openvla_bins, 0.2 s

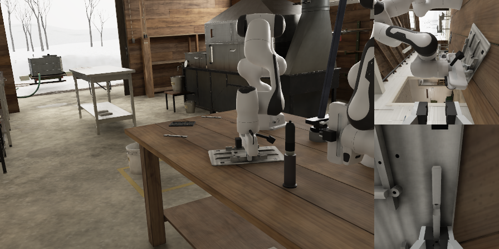R 254 132 1470, 7 97 25, 3 24 -97, 6. L 463 16 1217, -45 -19 87, 6 97 25, 21. Camera 523, -6 -97 -24

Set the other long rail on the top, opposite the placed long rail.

128 130 129 128 128 128 2 128 128 128 128 128 128 66
